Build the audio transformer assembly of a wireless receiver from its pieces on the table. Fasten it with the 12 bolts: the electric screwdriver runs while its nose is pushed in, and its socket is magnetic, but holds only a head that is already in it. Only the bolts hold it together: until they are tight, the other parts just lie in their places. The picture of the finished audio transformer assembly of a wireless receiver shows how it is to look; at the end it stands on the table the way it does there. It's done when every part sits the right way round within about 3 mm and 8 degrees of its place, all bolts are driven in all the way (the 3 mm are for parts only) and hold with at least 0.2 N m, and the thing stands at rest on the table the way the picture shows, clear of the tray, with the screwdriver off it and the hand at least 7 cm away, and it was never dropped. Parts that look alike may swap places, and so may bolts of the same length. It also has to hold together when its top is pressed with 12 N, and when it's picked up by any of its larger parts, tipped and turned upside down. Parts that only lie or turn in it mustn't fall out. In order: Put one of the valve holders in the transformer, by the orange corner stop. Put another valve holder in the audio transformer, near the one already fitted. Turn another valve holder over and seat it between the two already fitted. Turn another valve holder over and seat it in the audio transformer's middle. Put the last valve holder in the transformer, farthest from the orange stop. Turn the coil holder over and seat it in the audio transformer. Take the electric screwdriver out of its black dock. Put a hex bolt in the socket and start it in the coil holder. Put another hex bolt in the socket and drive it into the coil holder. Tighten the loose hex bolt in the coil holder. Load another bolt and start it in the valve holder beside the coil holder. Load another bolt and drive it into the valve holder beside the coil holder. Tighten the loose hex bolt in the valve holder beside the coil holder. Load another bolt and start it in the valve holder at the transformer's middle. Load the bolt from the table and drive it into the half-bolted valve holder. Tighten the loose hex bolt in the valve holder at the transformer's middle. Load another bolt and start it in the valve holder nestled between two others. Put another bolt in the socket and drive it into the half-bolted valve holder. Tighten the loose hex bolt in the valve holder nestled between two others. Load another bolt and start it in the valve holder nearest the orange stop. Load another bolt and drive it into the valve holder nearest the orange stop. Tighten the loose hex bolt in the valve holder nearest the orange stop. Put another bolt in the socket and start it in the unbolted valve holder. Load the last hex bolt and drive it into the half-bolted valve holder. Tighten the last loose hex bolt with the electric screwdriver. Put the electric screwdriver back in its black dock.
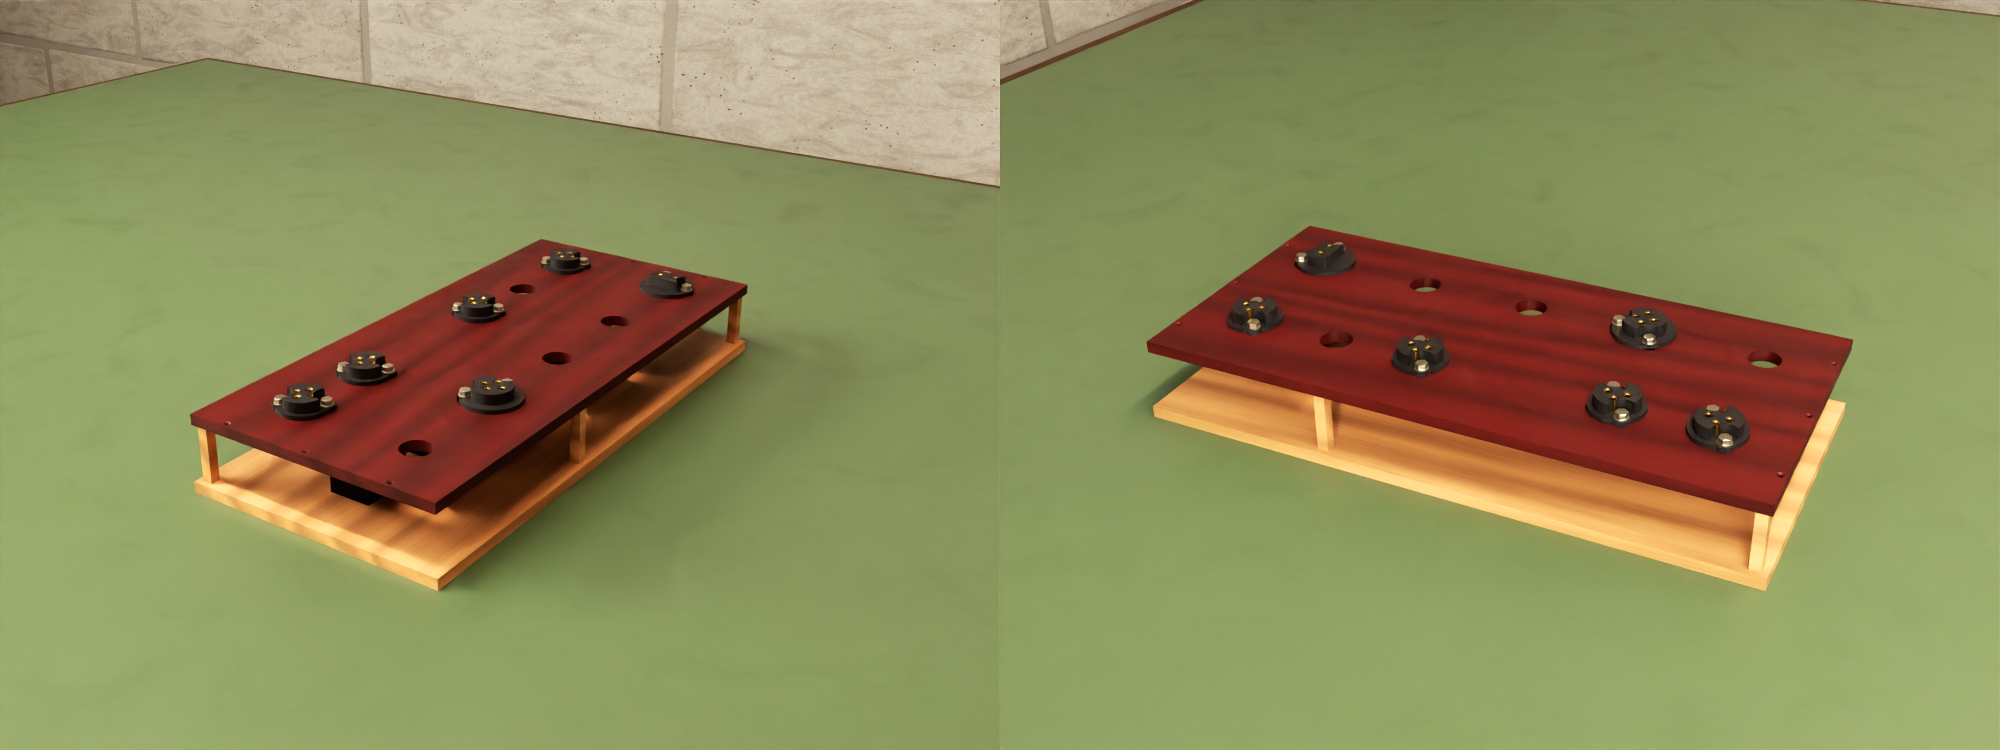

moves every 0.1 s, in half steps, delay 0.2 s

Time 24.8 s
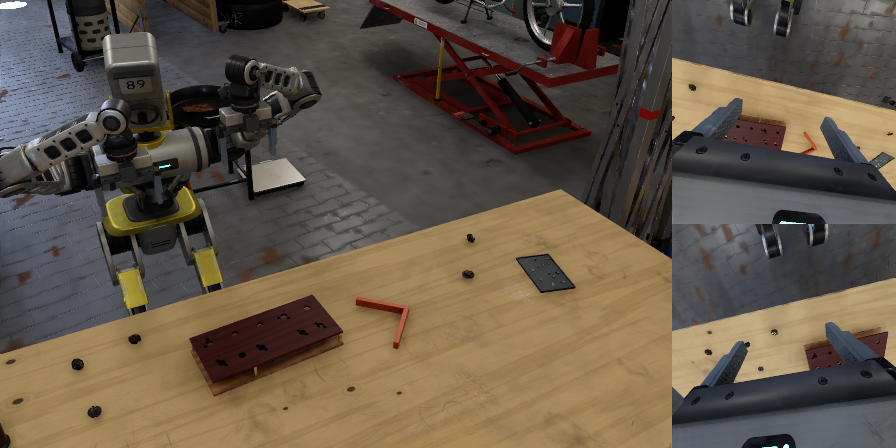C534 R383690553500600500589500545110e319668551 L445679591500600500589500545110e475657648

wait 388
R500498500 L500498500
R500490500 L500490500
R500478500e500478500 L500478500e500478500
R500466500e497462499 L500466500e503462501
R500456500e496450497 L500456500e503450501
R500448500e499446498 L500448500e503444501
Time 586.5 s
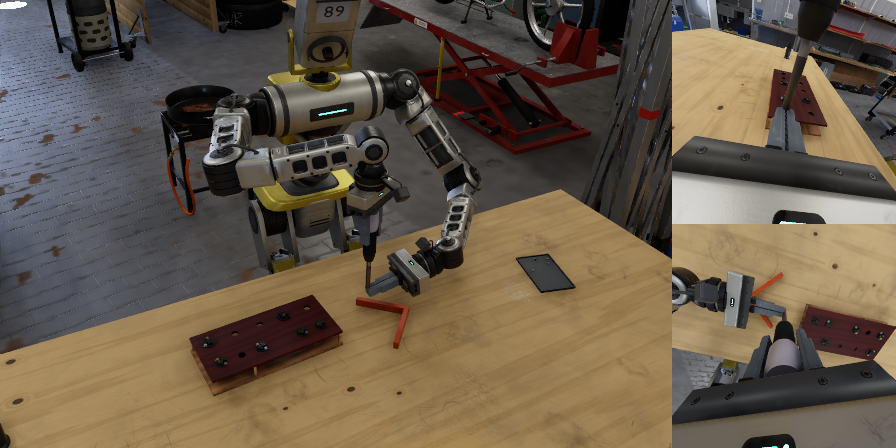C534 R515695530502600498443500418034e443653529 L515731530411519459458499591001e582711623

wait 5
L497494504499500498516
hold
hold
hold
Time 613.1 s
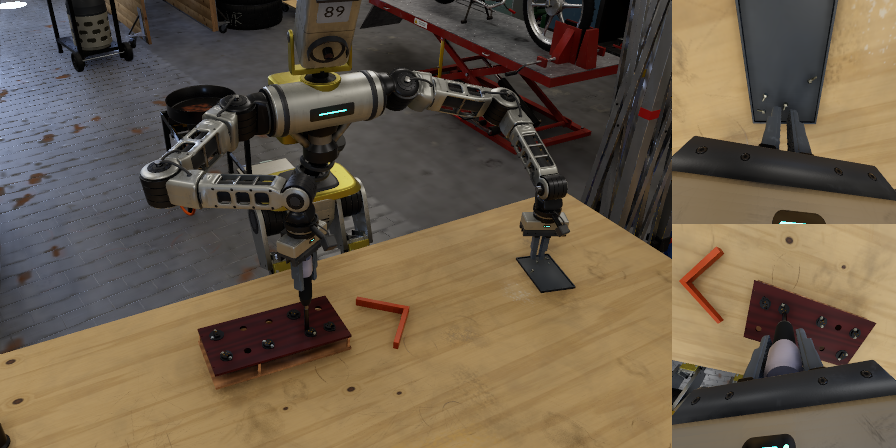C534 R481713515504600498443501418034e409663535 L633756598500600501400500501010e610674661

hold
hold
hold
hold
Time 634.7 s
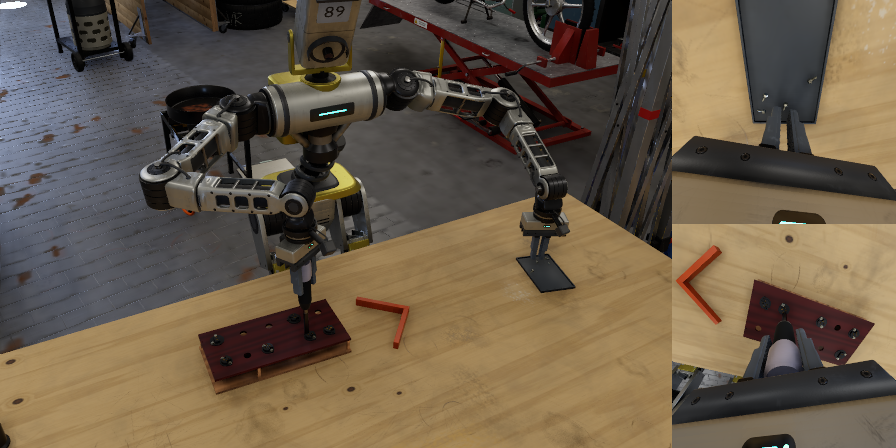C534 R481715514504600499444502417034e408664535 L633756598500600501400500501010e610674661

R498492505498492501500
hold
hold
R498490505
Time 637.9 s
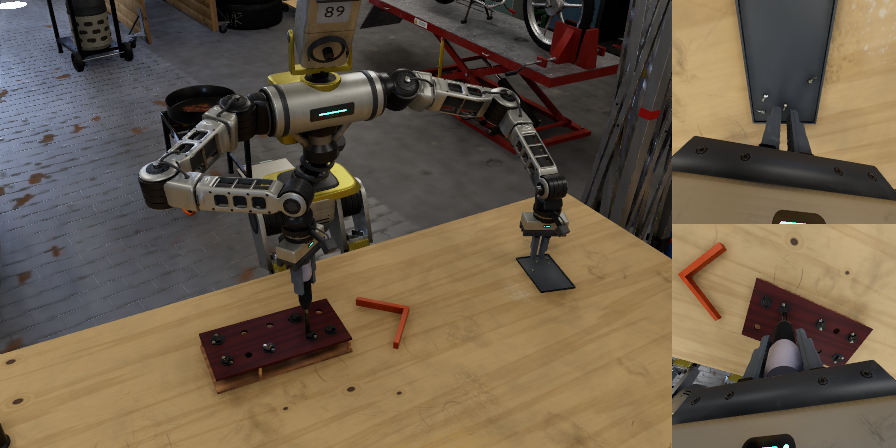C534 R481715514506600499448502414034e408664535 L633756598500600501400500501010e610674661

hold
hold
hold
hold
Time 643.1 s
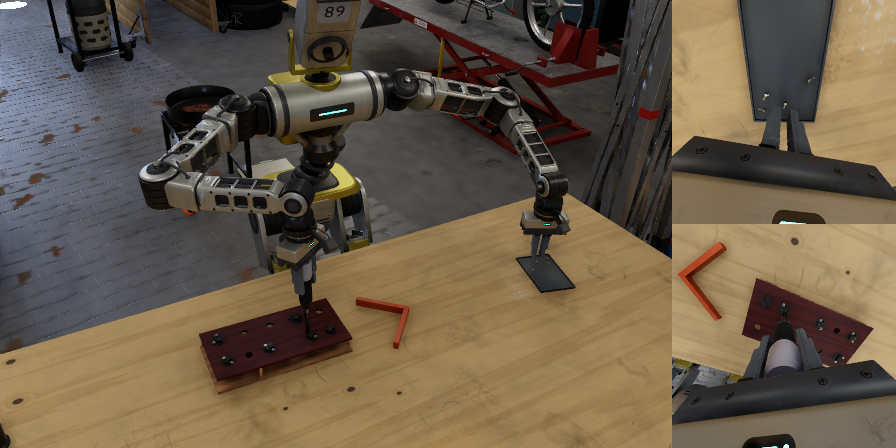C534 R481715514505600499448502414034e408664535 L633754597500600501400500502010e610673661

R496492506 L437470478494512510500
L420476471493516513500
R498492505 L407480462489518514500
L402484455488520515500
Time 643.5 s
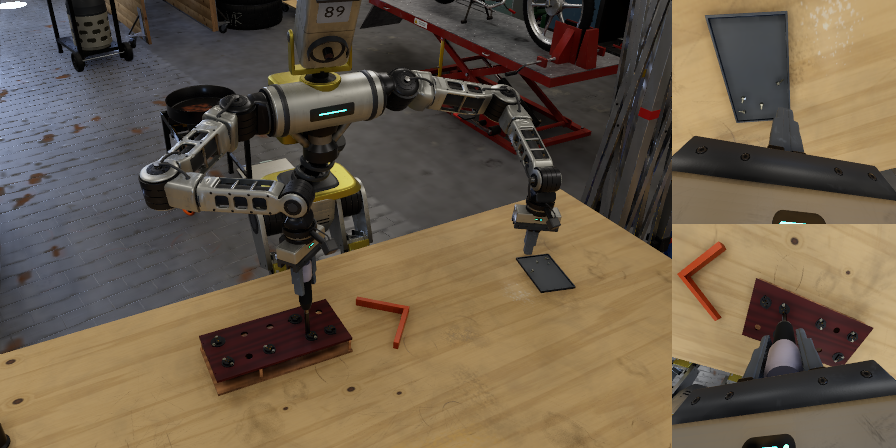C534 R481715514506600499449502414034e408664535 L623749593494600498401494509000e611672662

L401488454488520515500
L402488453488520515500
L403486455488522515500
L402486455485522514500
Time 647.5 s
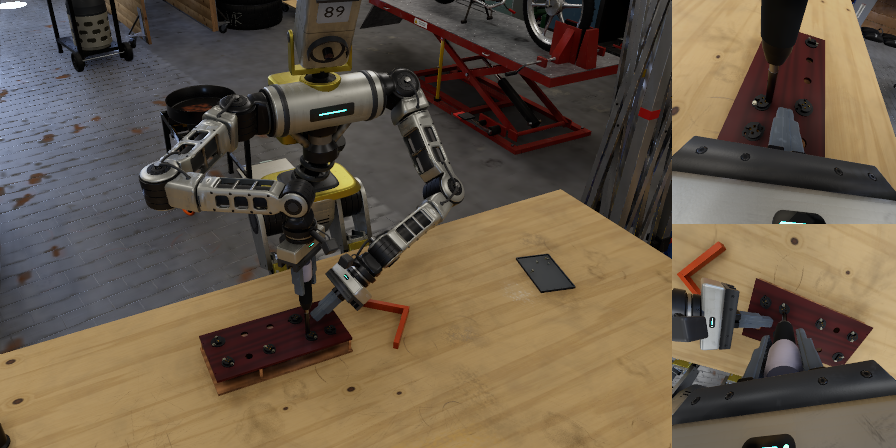C534 R481715514505600499449502414034e408664535 L484744523427558464455499589000e566708603

hold
hold
hold
hold
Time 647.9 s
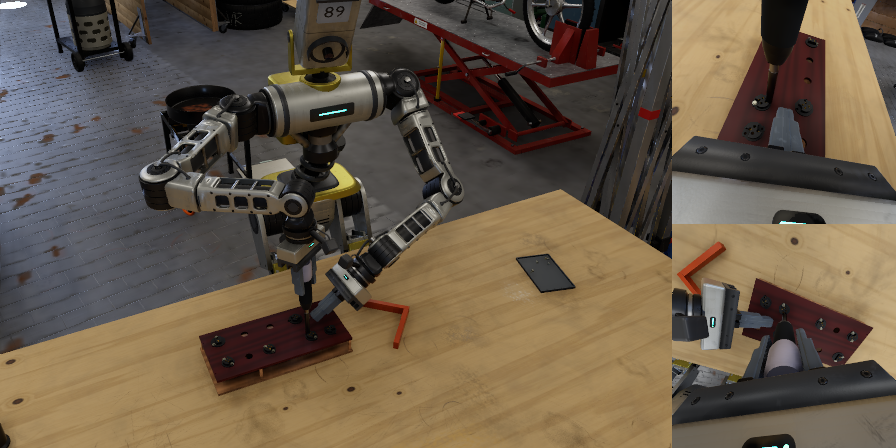C534 R481715514505600499449502414034e408664535 L484744523427558464455499589000e566708603

hold
hold
hold
hold
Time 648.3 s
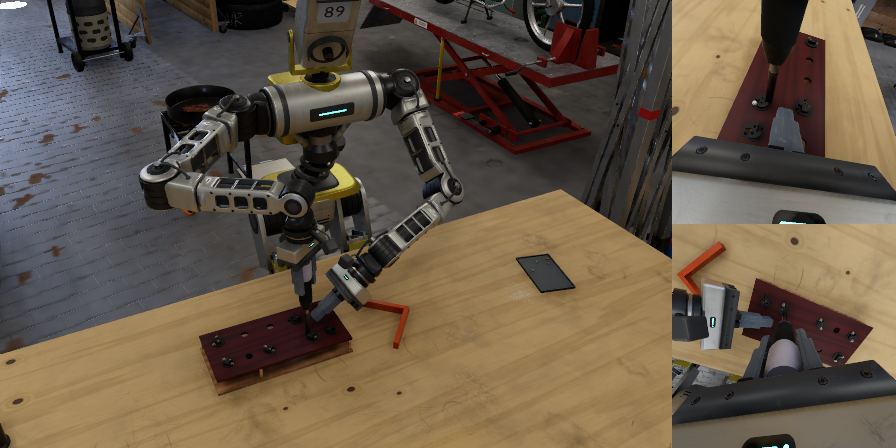C534 R481715514505600499449502414034e408664535 L484744523427558464455499589000e566708603

hold
hold
hold
hold
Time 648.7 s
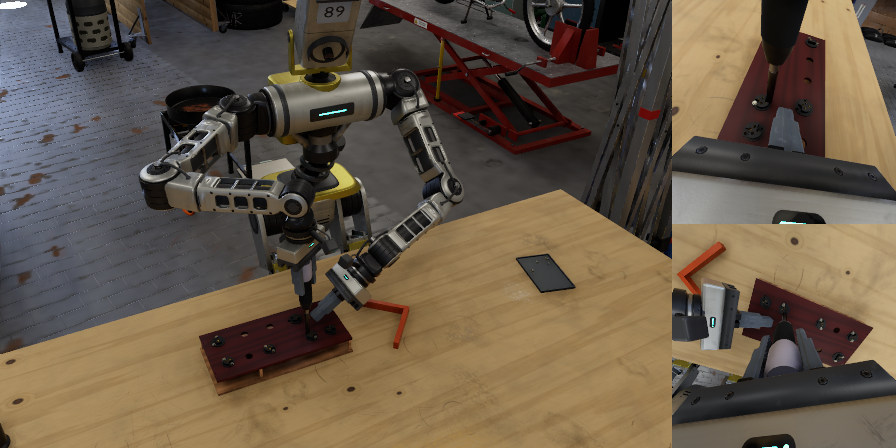C534 R481715514505600499449502414034e408664535 L484744523427558464455499589000e566708603

hold
hold
hold
hold
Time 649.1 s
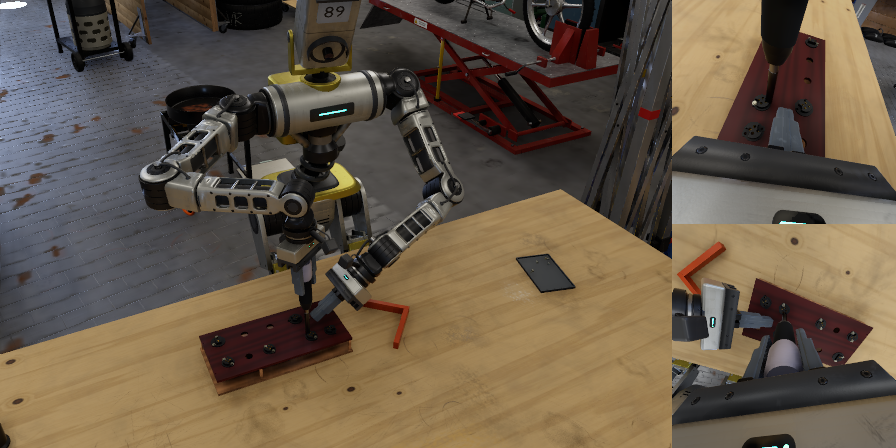C534 R481715514505600499449502414034e408664535 L484744523427558464455499589000e566708603

hold
hold
hold
hold
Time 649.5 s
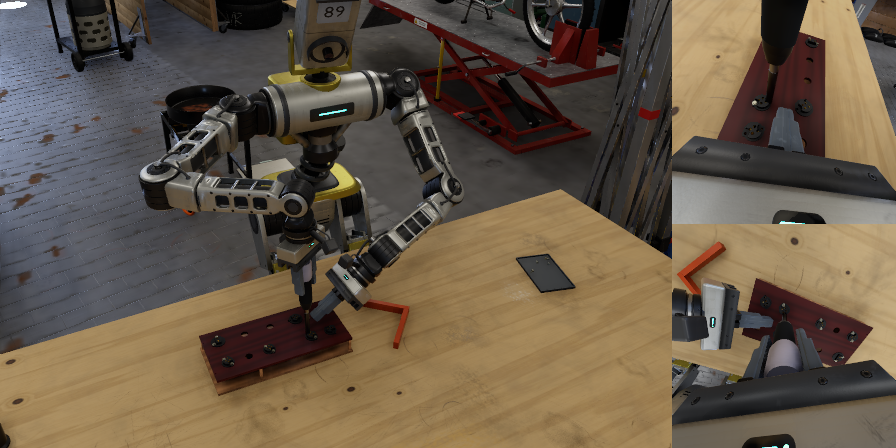C534 R481715514505600499449502414034e408664535 L484744523427558464455499589000e566708603

hold
hold
hold
hold
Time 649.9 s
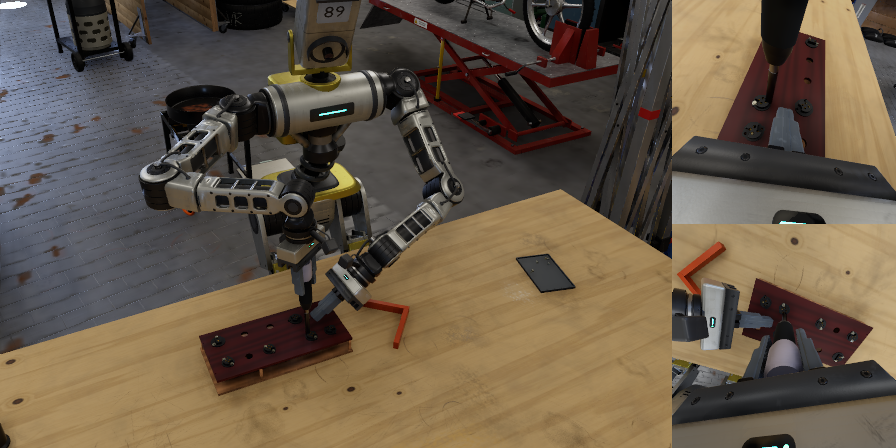C534 R481715514505600499449502414034e408664535 L484744523427558464455499589000e566708603

hold
hold
hold
hold
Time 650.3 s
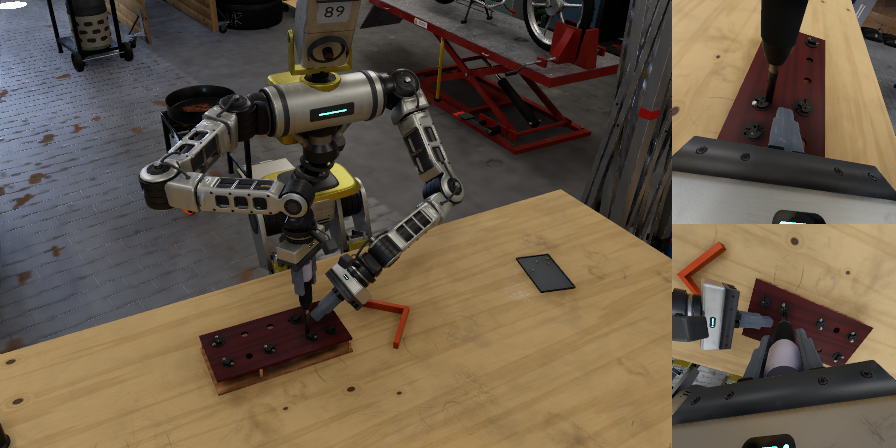C534 R481715514505600499449502414034e408664535 L484744523427558464455499589000e566708603

hold
hold
hold
hold
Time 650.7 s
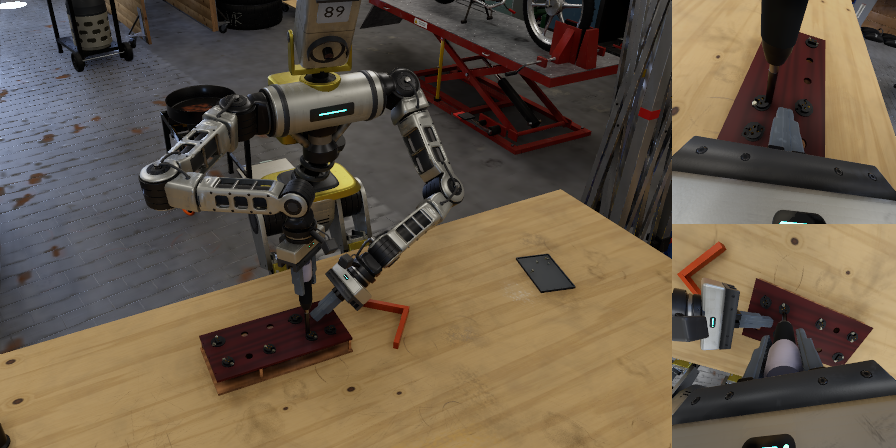C534 R481715514506600499449502414034e408664535 L484744523427558464455499589000e566708603

hold
hold
hold
hold
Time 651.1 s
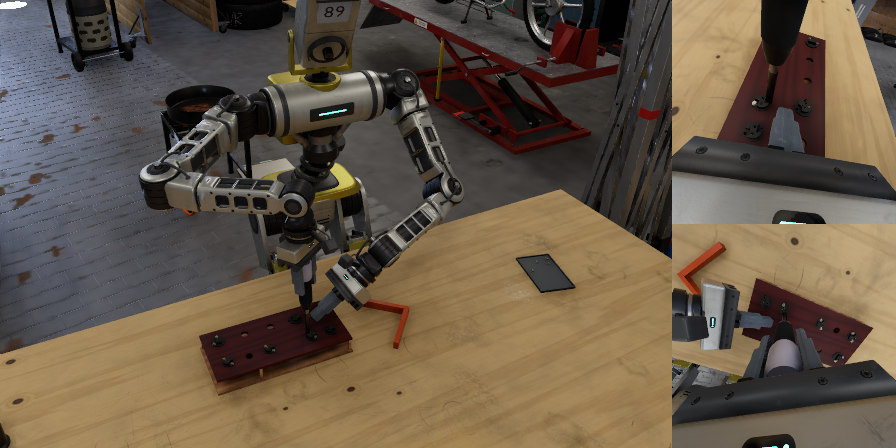C534 R481715514506600499449502414034e408664535 L484744523427558464455499589000e566708603

hold
hold
hold
hold
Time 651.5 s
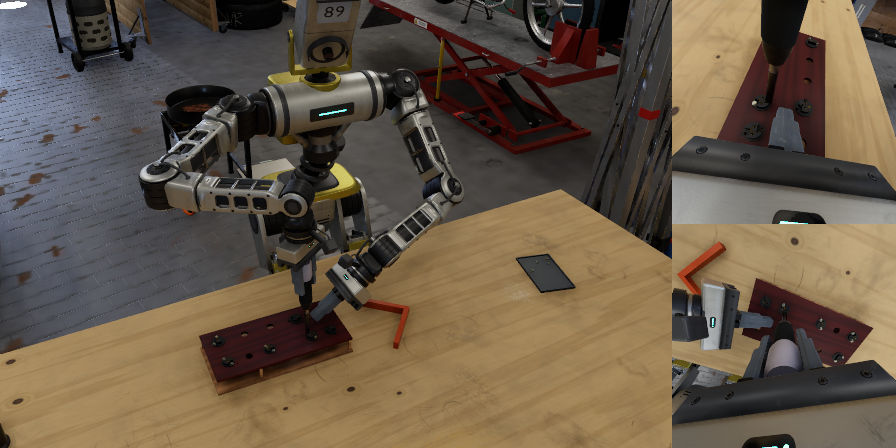C534 R481715514506600499449502414034e408664535 L484744523427558464455499589000e566708603

hold
hold
hold
hold
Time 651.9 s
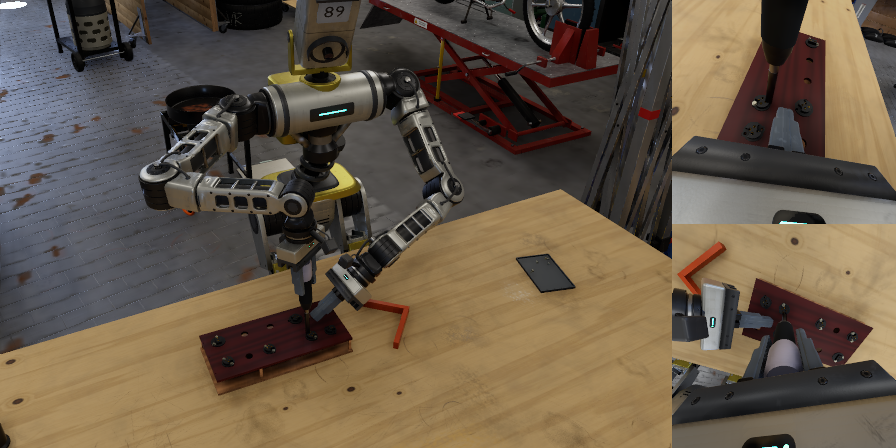C534 R481715514506600499449502414034e408664535 L484744523427558464455499589000e566708603

hold
hold
hold
L497500504
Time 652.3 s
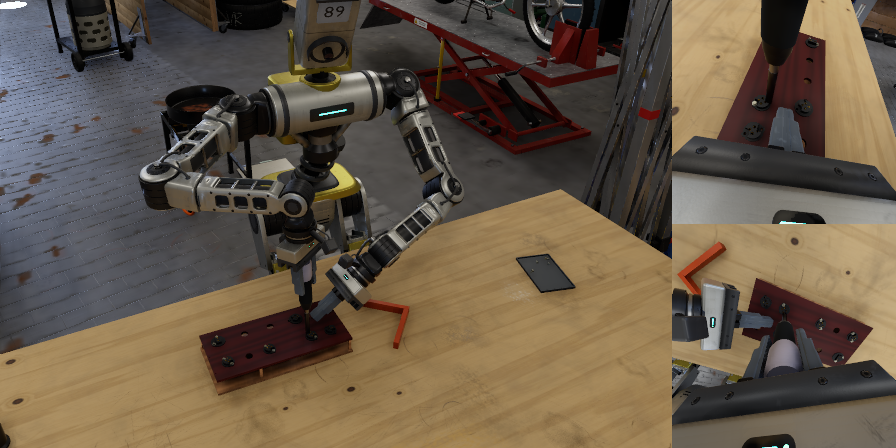C534 R481715514505600499448502414034e408664535 L484744523427558464455499589000e566708603

L497506504
L498508505
L499506507
L496504506
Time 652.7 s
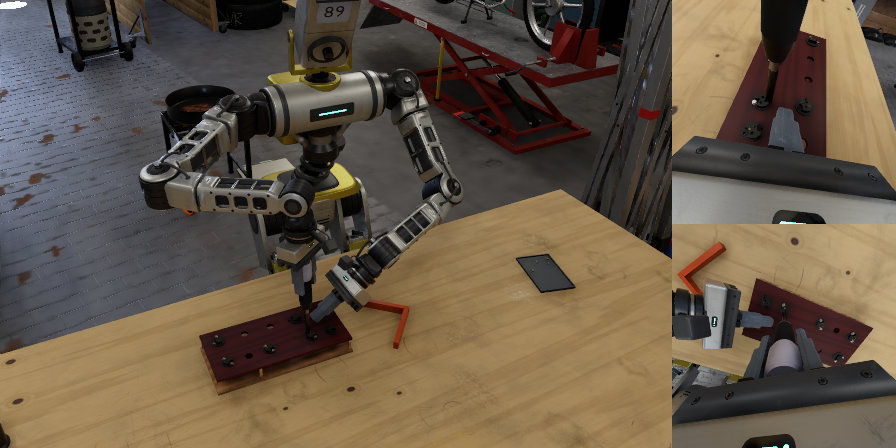C534 R481715514505600499449502414034e408664535 L484745523427558464455499589000e565708603

L496504504
L496502504
L497500504
L497502504
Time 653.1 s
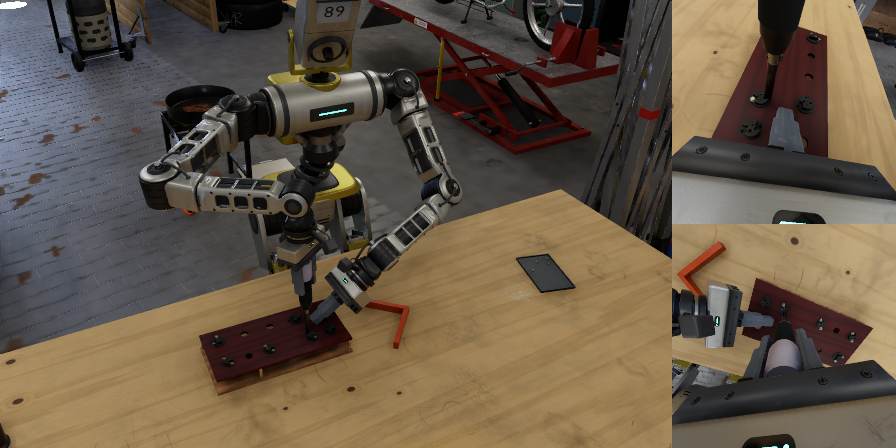C534 R481715514505600499449502414034e408664535 L484747523427558464455499589000e565709603

L498502505
L499504507
hold
L500506504
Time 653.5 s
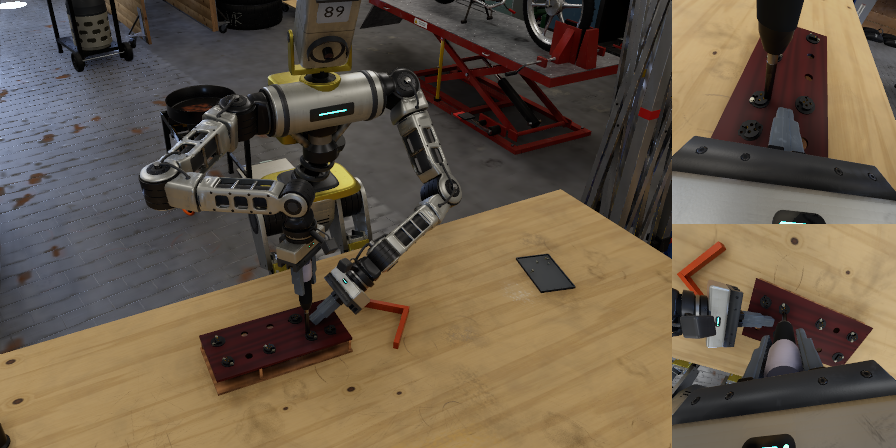C534 R481715514506600499448502414034e408664535 L483747523427557463455499589000e565709603

L500508504
L501510506
L501512506
hold
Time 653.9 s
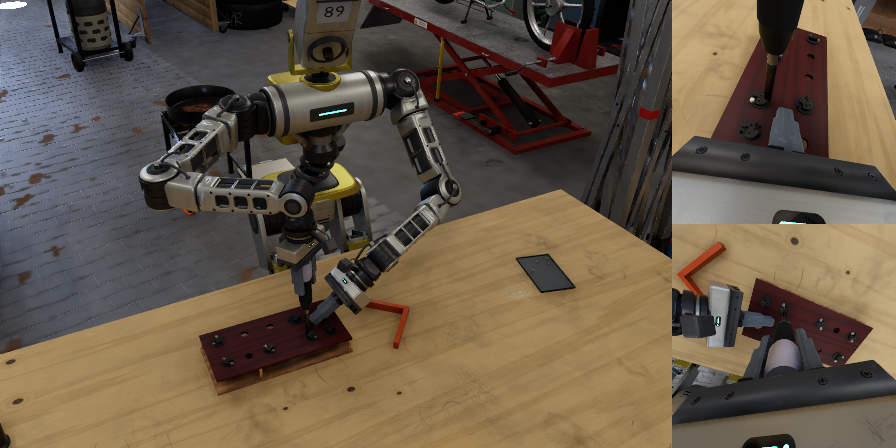C534 R481715514505600499448502414034e408664535 L483747523426557463455499589000e564709603

L501514506
hold
L502516508
R497494504500500500500 L501498506501500497500
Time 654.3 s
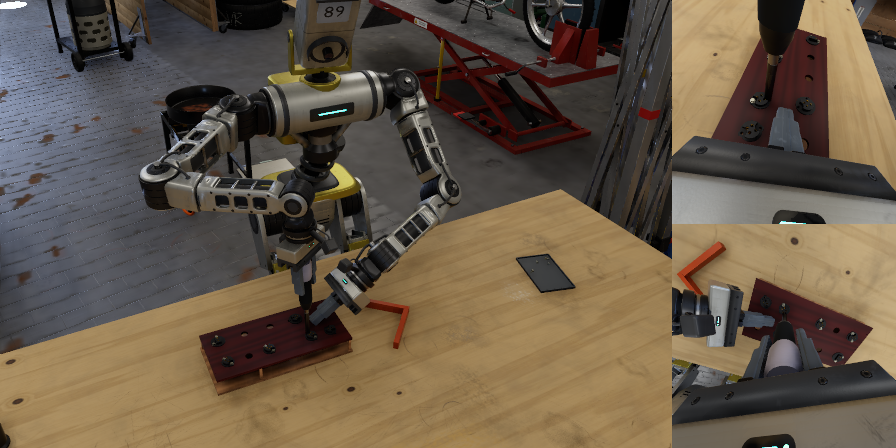C534 R481715514505600499449502414034e408664535 L483747523426556463455500589000e564709603

hold
hold
hold
hold
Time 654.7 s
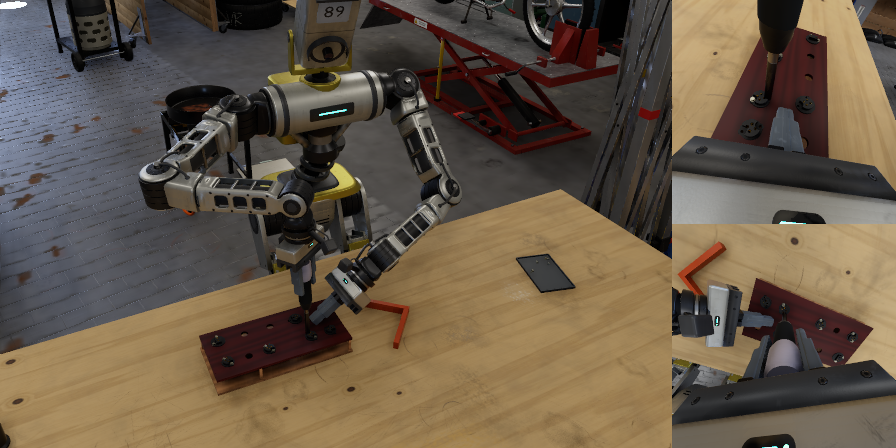C534 R481715514506600499448502414034e408664535 L484747523426557463455499589000e565709604

hold
hold
hold
hold
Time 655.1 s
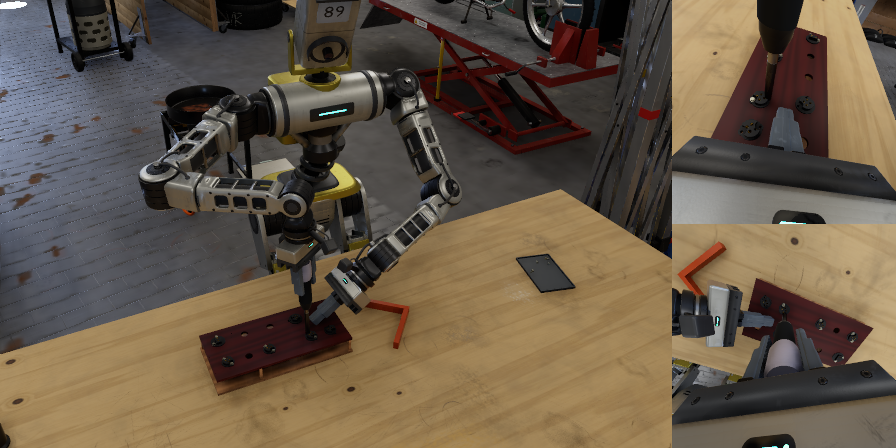C534 R481715514506600499448502414034e408664535 L484747523427557463455499589000e565709603

hold
hold
hold
hold
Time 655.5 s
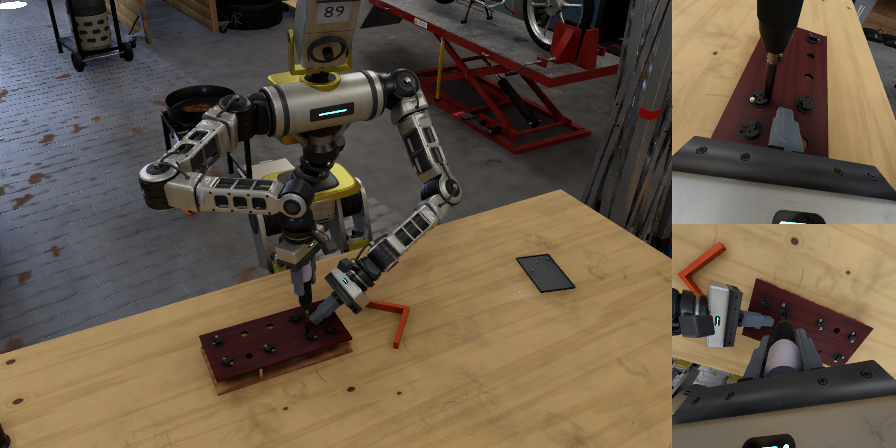C534 R481715514506600499448502414034e408664535 L484747523427557463455499589000e565709603

hold
hold
L500498504
L501500506
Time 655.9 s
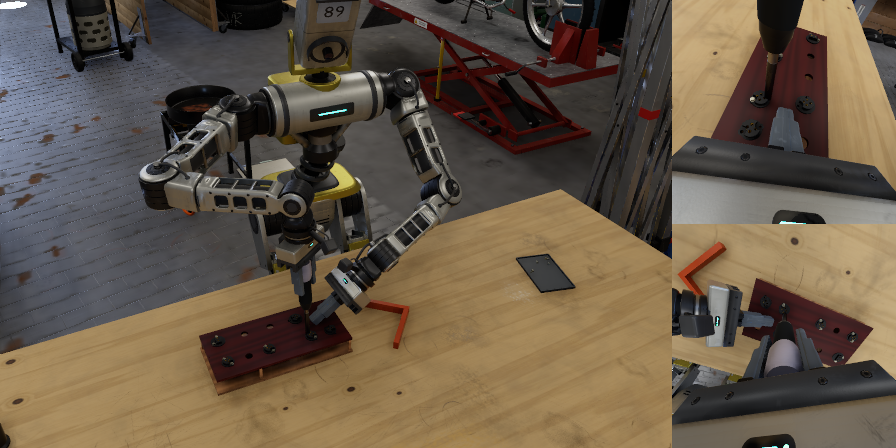C534 R481715514506600499448502414034e408664535 L484747523427557463455499589000e565709603

L498502505
L498504505
L498504505501500497500
R498496505
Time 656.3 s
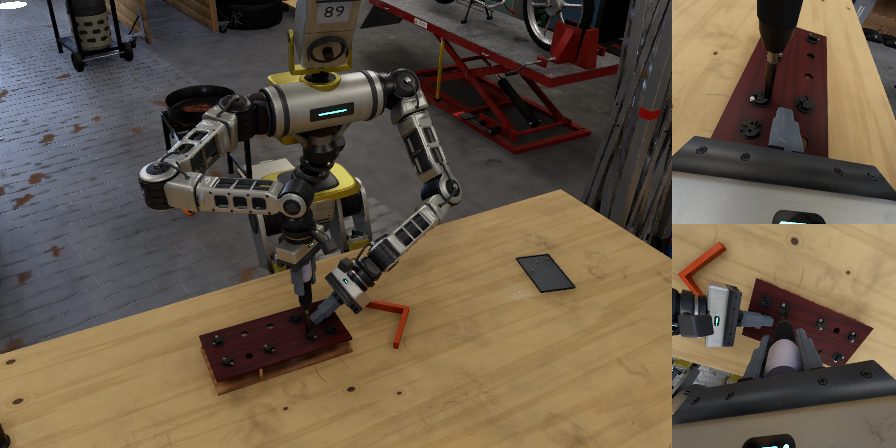C534 R481715514506600499448502414034e408664535 L484747524426557463455500589000e565709604

hold
hold
hold
hold
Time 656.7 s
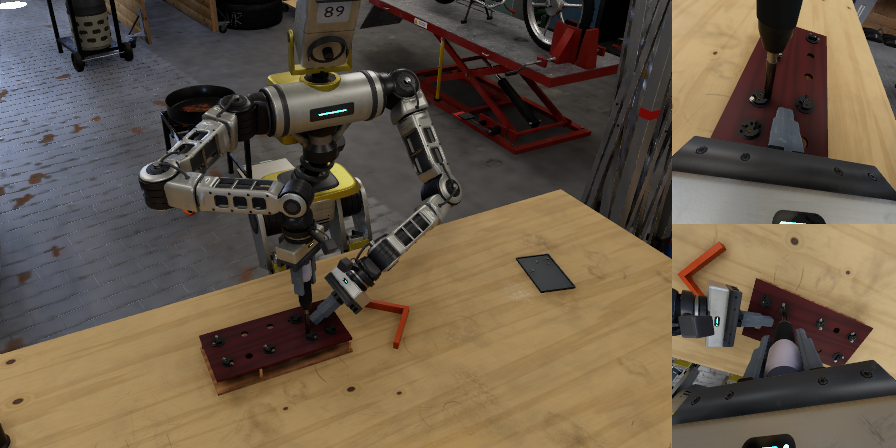C534 R481715514506600499448502414034e408664535 L484747524427557463455500589000e565709604

hold
hold
hold
hold
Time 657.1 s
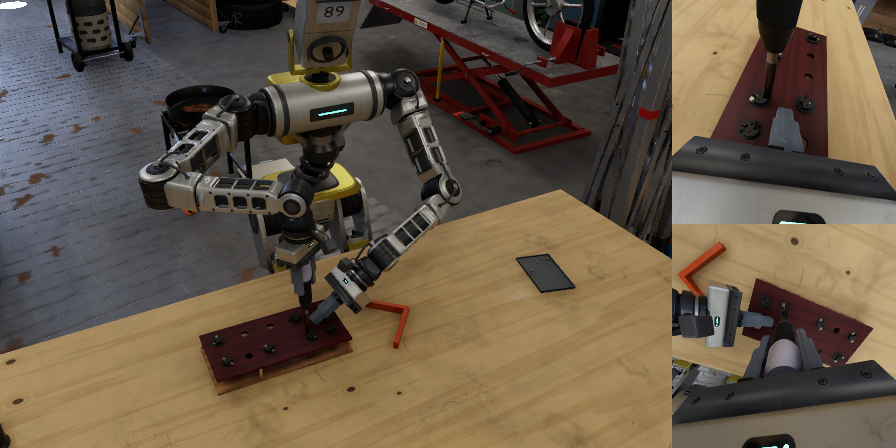C534 R481715514506600499448502414034e408664535 L484747524427557463455500589000e565709604

hold
hold
hold
hold
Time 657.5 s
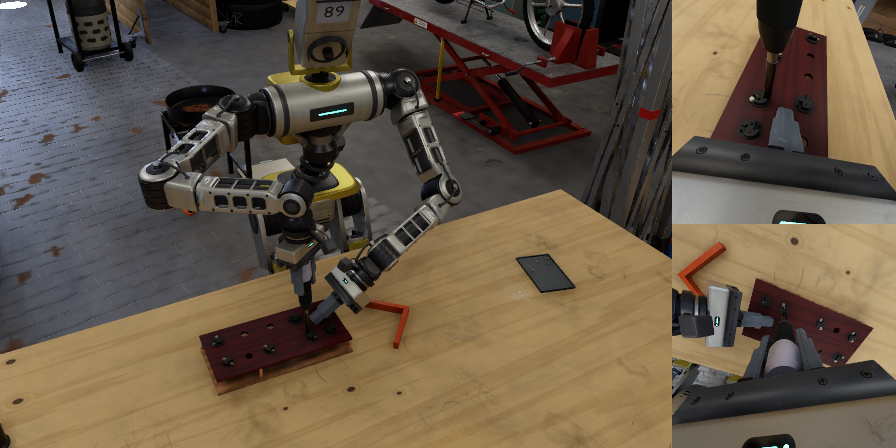C534 R481715514506600499448502414034e408664535 L484747524427557463455500589000e565709604

hold
hold
hold
hold
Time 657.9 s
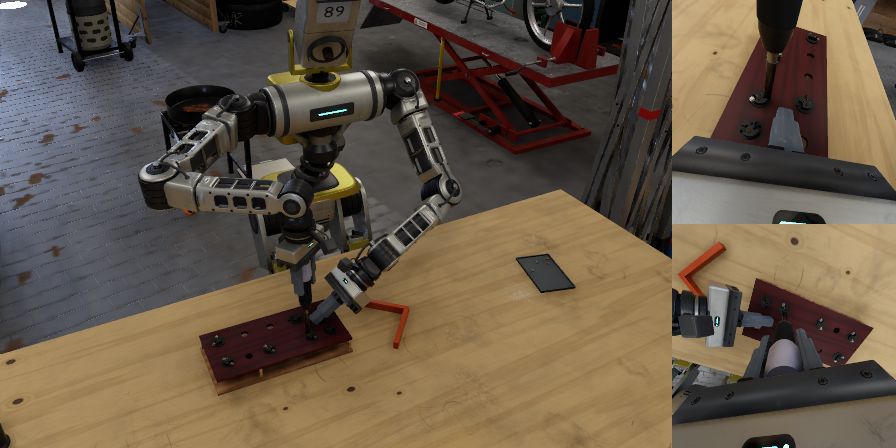C534 R481715514506600499448502414034e408664535 L484747524427557463455500589000e565709604

hold
hold
hold
hold
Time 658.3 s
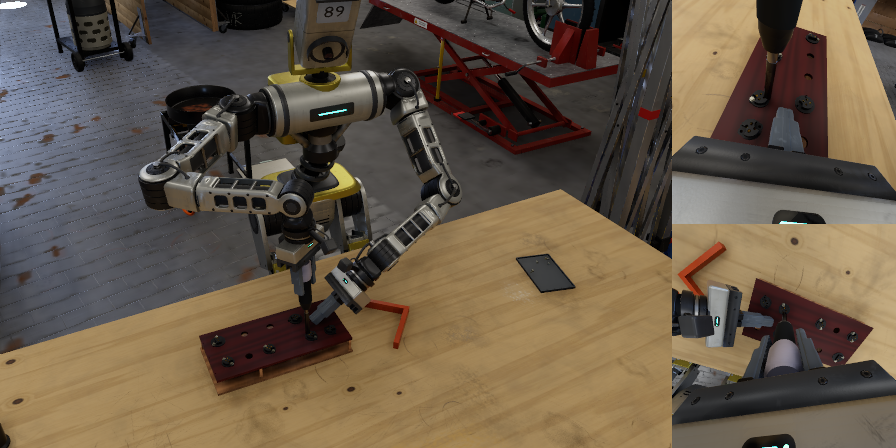C534 R481715514506600499448502414034e408664535 L484747524427557463455500589000e565709604

hold
hold
hold
hold
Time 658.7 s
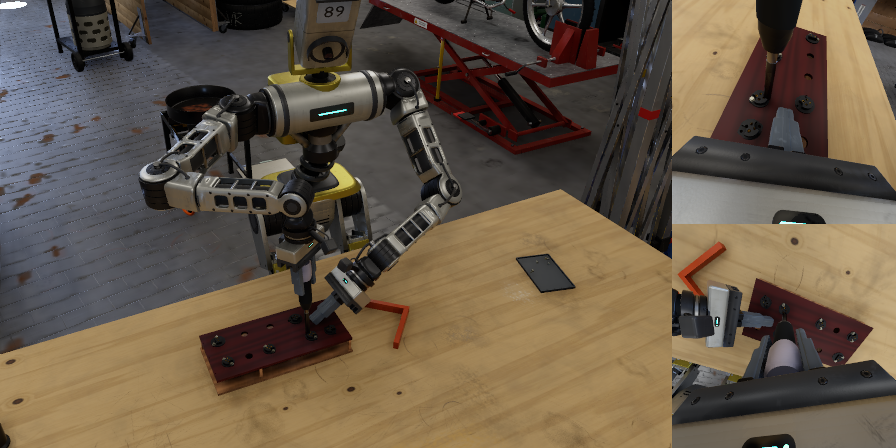C534 R481715514506600499448502414034e408664535 L484747524427557463455500589000e565709604

hold
hold
hold
hold
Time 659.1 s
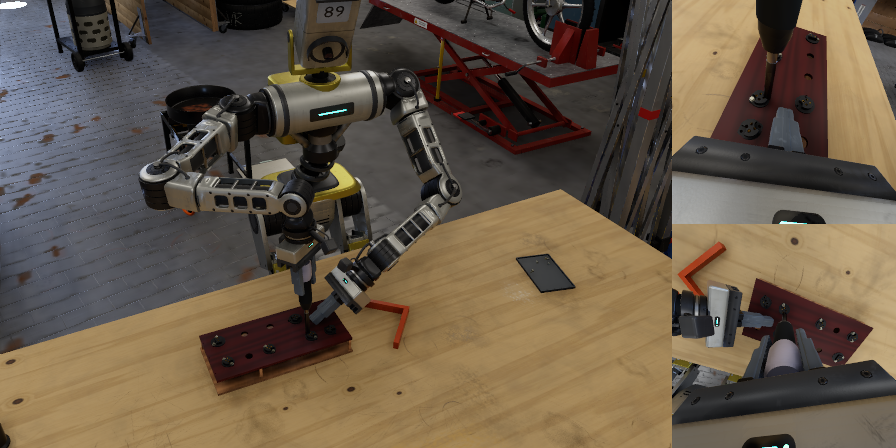C534 R481715514506600499448502414034e408664535 L484747524427557463455500589000e565709604

hold
hold
hold
hold
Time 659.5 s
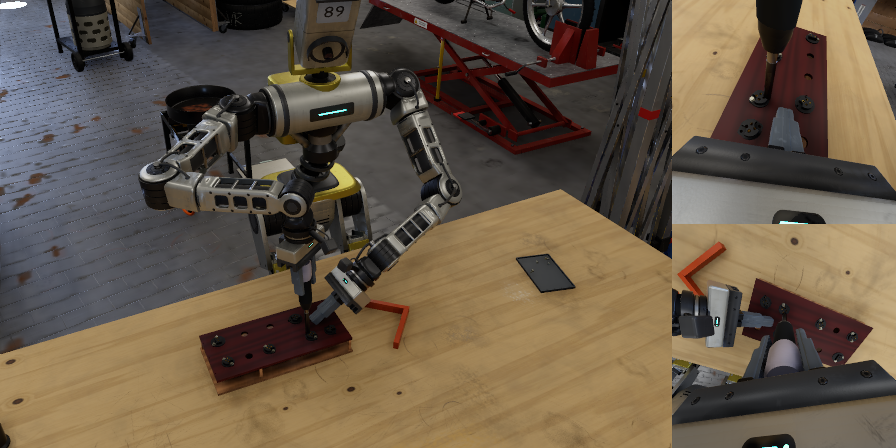C534 R481715514506600499448502414034e408664535 L484747524427557463455500589000e565709604

hold
hold
hold
hold
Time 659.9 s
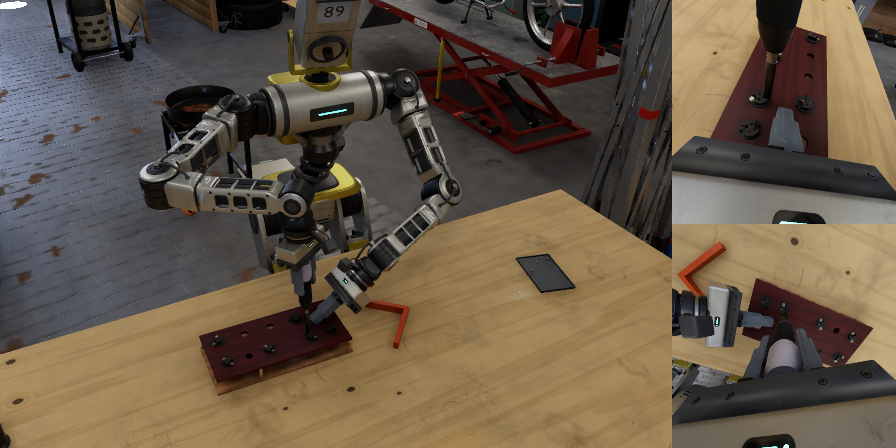C534 R481715514506600499448502414034e408664535 L484747524427557463455500589000e565709604

hold
hold
hold
hold
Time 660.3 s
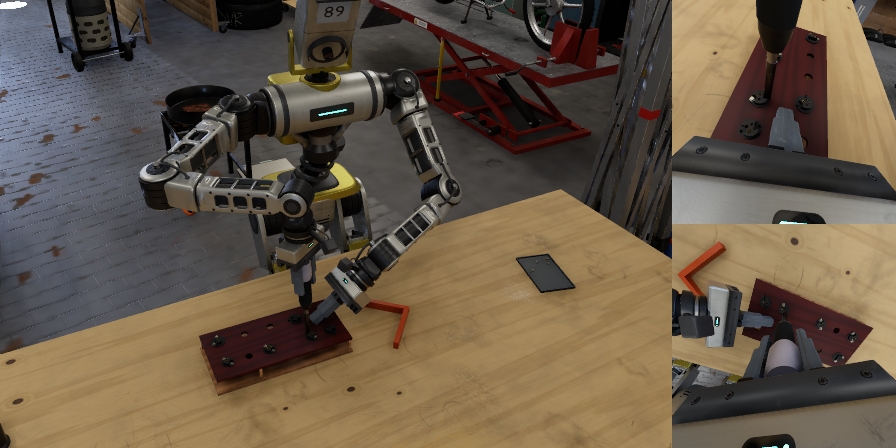C534 R481715514506600499448502414034e408664535 L484747524427557463455500589000e565709604

hold
hold
hold
hold
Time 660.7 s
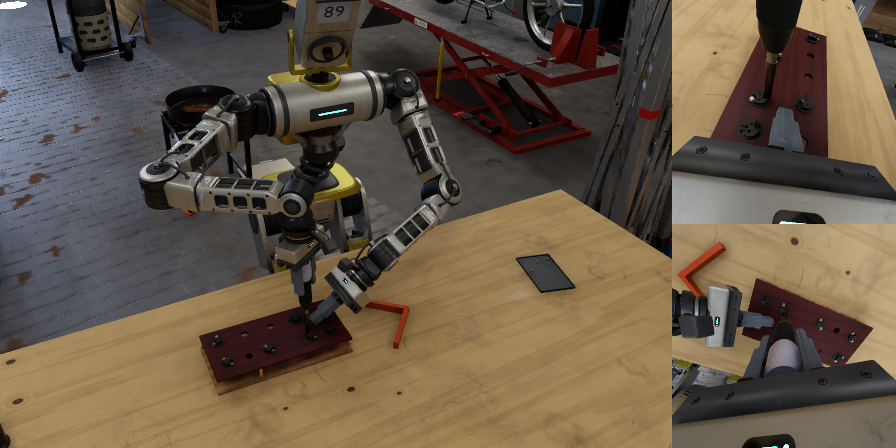C534 R481715514506600499448502414034e408664535 L484747524427557463455500589000e565709604

hold
hold
hold
L500510504
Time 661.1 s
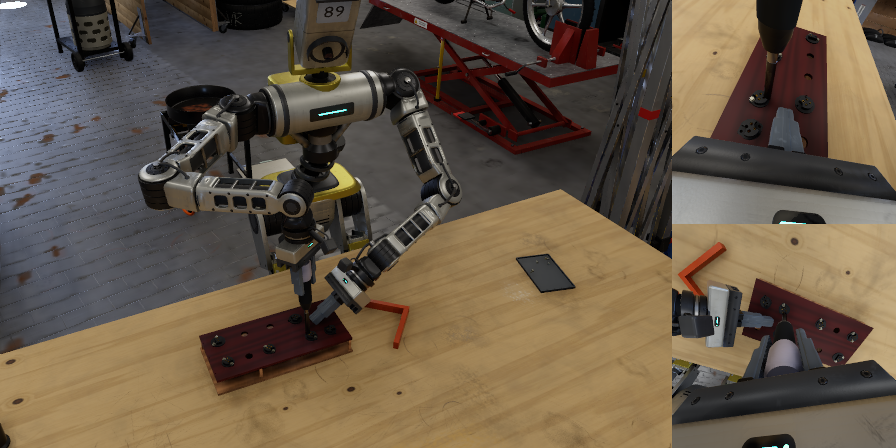C534 R481715514506600499448502414034e408664535 L484747524427557463455500589000e565709604

L499514503
L500520504
L502522508
L503524510
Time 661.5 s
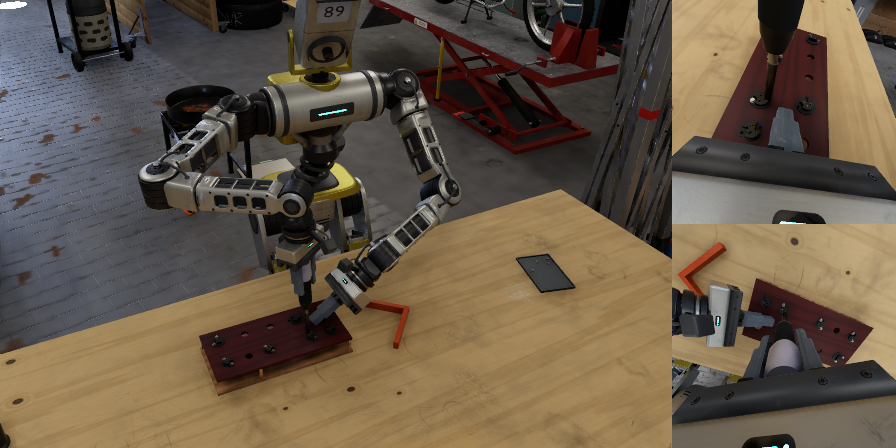C534 R481715514506600499448502414034e408664535 L483747523426556463455500589000e564709604

L503526510
hold
L503528510
hold
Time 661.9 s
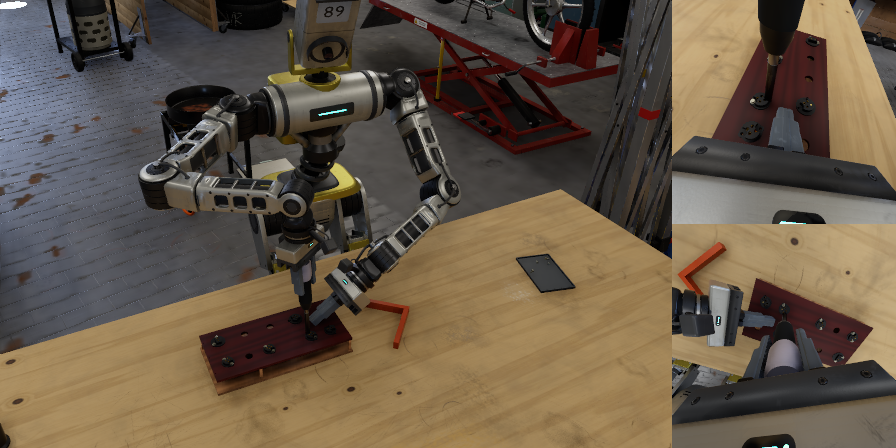C534 R481715514506600499448502414034e408664535 L483747523426555462455500589000e564710604

hold
hold
hold
hold
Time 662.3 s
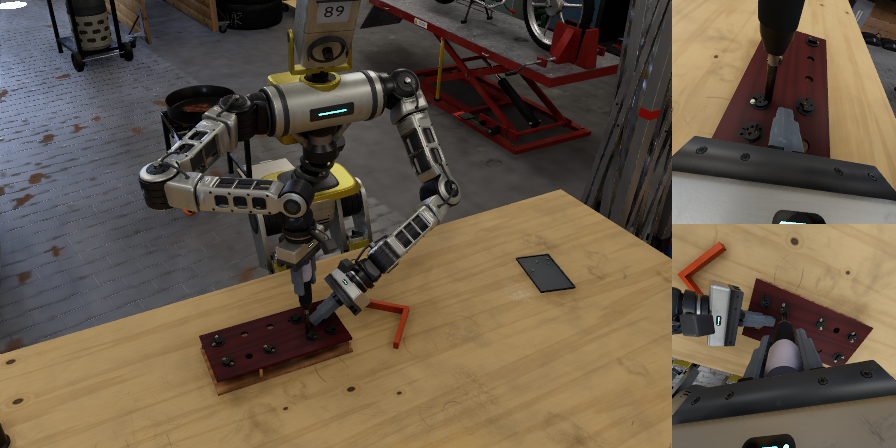C534 R481715514506600499448502414034e408664535 L483747523425555462455500589000e564710604

hold
hold
L503530510
hold
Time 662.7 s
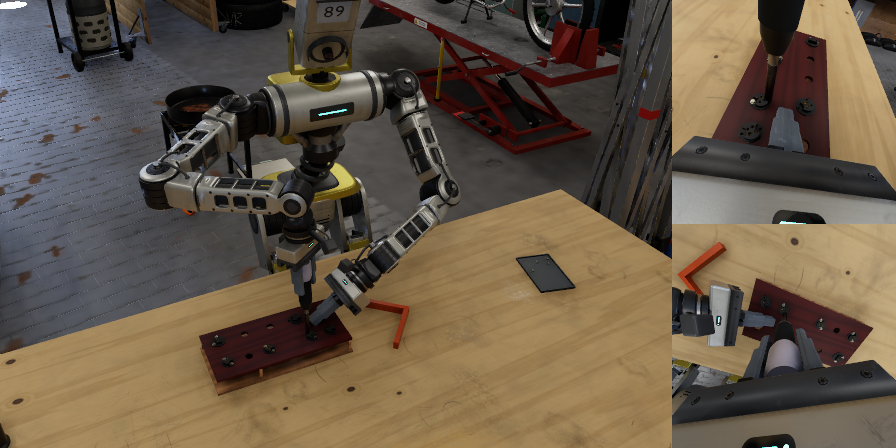C534 R481715514506600499448502414034e408664535 L483747523425555462455500589000e564710604

hold
hold
hold
Le503494496
